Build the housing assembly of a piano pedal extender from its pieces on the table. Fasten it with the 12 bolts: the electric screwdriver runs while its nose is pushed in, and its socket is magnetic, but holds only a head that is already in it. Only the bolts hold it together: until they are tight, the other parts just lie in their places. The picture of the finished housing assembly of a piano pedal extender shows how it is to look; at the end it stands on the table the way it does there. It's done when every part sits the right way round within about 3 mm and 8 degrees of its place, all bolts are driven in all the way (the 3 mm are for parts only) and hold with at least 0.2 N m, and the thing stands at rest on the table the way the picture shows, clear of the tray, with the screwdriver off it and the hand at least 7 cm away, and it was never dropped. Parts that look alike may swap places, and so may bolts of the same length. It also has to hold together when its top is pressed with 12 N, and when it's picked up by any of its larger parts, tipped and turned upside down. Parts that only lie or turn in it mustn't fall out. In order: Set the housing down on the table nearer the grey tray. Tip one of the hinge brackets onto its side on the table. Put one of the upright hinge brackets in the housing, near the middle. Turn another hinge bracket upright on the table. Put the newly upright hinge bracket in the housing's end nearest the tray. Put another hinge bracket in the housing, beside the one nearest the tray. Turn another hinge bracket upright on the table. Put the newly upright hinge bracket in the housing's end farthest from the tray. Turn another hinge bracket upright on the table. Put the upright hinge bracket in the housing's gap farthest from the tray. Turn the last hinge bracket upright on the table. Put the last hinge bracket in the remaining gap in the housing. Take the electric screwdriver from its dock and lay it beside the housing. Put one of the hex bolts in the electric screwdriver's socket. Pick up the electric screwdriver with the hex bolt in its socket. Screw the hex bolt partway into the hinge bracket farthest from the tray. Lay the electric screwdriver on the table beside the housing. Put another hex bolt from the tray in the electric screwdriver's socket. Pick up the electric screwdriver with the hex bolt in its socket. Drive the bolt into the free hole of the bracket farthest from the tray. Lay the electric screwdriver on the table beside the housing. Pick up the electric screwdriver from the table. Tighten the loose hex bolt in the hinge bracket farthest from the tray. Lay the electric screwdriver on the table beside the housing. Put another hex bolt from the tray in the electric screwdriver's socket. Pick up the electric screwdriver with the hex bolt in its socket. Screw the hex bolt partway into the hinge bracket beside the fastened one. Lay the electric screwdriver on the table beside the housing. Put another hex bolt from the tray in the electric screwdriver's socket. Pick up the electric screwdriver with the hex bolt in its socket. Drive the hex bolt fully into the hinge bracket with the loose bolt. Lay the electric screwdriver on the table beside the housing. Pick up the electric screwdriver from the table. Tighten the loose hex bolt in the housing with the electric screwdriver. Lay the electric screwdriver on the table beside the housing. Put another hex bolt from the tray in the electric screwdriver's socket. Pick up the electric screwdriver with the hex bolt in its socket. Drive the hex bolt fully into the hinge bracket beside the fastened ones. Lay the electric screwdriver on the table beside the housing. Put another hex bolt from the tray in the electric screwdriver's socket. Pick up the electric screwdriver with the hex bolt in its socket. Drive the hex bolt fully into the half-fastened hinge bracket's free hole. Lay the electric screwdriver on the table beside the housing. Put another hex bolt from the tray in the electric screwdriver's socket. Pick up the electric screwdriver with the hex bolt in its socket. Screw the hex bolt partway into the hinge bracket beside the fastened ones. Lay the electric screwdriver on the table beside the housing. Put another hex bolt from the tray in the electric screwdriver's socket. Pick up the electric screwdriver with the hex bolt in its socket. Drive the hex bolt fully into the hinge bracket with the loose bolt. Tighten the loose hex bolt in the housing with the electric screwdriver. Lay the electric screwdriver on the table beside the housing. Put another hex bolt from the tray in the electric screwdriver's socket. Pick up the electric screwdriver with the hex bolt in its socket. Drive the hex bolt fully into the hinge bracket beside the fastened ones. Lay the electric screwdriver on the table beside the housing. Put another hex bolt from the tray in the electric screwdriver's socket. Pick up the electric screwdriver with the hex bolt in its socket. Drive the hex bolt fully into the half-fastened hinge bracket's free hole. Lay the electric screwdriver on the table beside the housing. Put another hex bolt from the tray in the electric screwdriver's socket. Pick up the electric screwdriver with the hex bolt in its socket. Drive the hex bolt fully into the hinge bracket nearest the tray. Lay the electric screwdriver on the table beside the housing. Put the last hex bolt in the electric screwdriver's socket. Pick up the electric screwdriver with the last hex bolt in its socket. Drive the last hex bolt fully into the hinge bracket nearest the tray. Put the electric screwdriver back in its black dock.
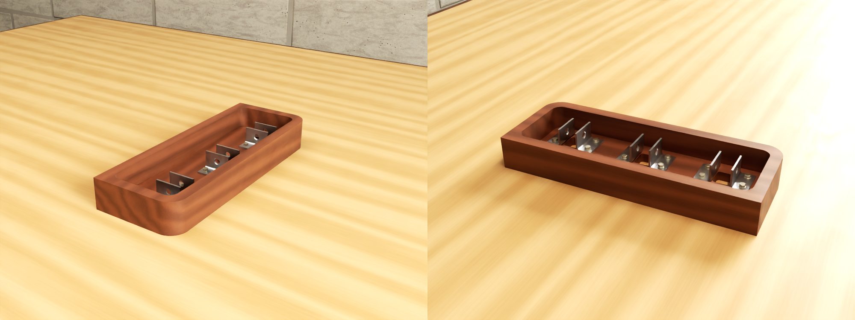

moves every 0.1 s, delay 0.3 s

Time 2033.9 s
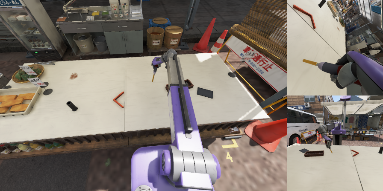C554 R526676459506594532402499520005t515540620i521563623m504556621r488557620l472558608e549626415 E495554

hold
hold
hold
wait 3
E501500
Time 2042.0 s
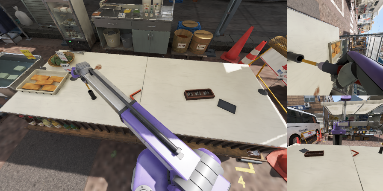C554 R381660410496573568402509484004t514540619i521562623m504556621r488557620l472558608e428619365 E508554

R498511499
R499513499
R500518498
R501524499
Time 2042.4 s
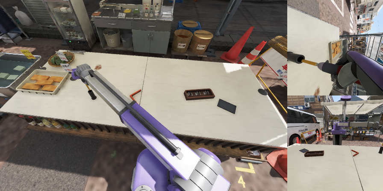C554 R380664410495572569402509484004t514540619i521562623m504556621r488557620l472558608e428622365 E508554

R501528499
R502530500t501508498
R501529500
R500528500
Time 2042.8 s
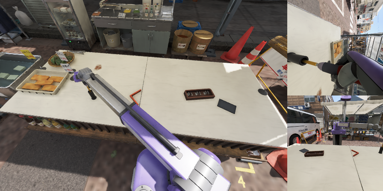C554 R380672410495572569402508484004t513540619i521562623m504556621r488557620l472558608e427628364 E508554

R500522500
R500515498
R501507498
R501502498
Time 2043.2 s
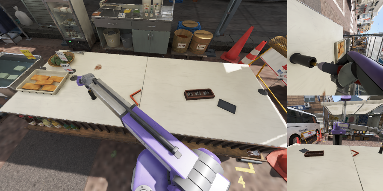C554 R380684410495572569402509484005t514540620i521562623m504556621r488557620l472558608e427639365 E508554

hold
hold
hold
hold
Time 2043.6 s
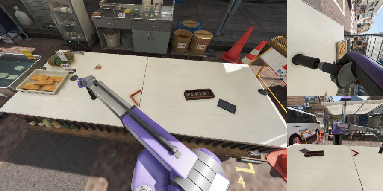C554 R380687410495572569402509484005t514540620i521562623m504556621r488557620l472558608e427643365 E508554

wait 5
Rt501509496
hold
hold
Rt501508497
R501498498500500501500
R501500496500500502500
R502502495500500502500
R501503496
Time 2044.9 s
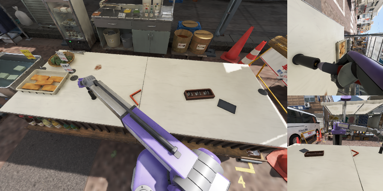C554 R380687410495572569402509484004t514540619i521562623m504556621r488557620l472558608e427643365 E508554

R501504497
R500504498
R500505498
R500504499
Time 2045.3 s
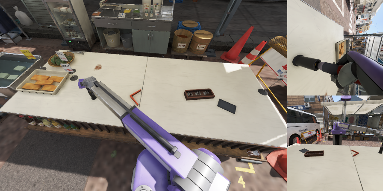C554 R380689409494572569401507484004t514540619i521562623m504556621r488557620l472558608e428644364 E508554

R501504499
R501502499
hold
hold
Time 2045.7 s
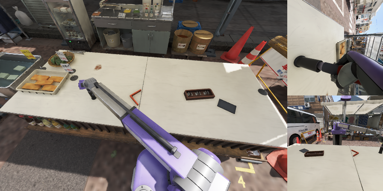C554 R380691409494572569401507484004t514540620i521562623m504556621r488557620l472558608e428647363 E508554

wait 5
Rt501506498i500496499
Rt500501500i500499500
Rt500499500i500501500
Rm500501500r500501500l500501500
Rt500500499i500501500m500502500r500502500l500502500
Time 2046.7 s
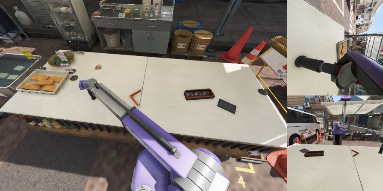C554 R380692409494572569401507484005t513540620i521562623m504556621r488557620l472558608e428648363 E508554

Rt500500499i500501500
Rt500498499i500504500m500504500r500504500l500505500
Rt501494501i500505500m500506501r500507500l501506500
R501499500t502492502i500503500m500507502r500508500l500508500
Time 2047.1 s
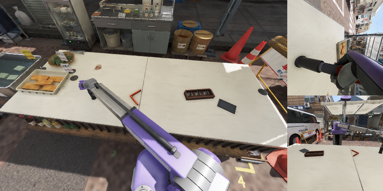C554 R380692409494572569401507484009t513537620i521563623m504557621r488558620l472559608e428648363 E508554

Rr500506500l500507500
Rt501495501i500501500m500505501r500504500l500505500
Rt500494501i500504500m500507500r500506500l500506500
Rt500493500i500507500m500508500r500507500l500507500
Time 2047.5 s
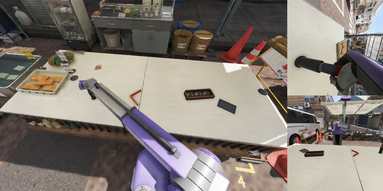C554 R380692409494572569401507484018t514532620i521567623m504563622r488564620l473565608e428647364 E508554

hold
Rt500496500i500503500
hold
Rt500498500i500501500m500502500r500502500l500502500
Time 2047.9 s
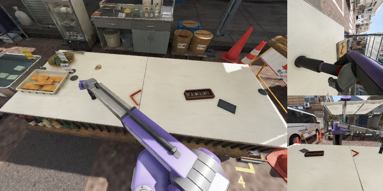C554 R380692409494572569401507484031t515525622i521571623m504571623r488571620l472573608e428648364 E508554

Rt500495500i500505500m500505500r500505500l500505499
Rt500492500i500508500m500508500r500508500l500508498
Rt500492500i500508500m500508500r500508500
Rm500505500
hold
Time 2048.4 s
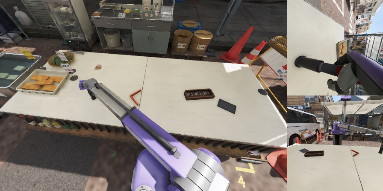C554 R380692409494572569401507484040t515520622i521575623m504575623r488576620l472578607e428648364 E508554

Rl500501500
hold
hold
hold
hold
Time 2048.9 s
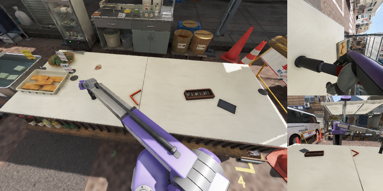C554 R380692409494572569401507484056t515512622i521583623m504583623r488584620l472585606e428648364 E508554

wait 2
R501498494
R501497488
R502496479
R503494473
R504493467
R505492462
R505492462
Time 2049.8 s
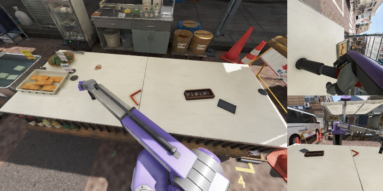C554 R380692405494572569401507484056t515512622i521583623m504583623r488584620l472585606e428647360 E508554

R504492467
R502494478
R501496489
hold
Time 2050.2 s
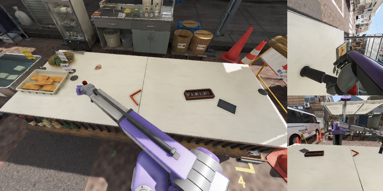C554 R381689392494572569401507484056t515512622i521583623m504583623r488584620l472585606e431645348 E508554

R501499500
hold
hold
hold
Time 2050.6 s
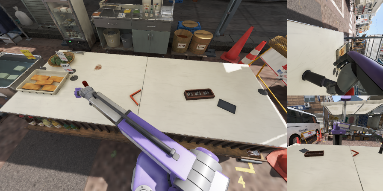C554 R382688386494572569401507484056t515512622i521583623m504583623r488584620l472585606e431644343 E508554

hold
hold
hold
hold
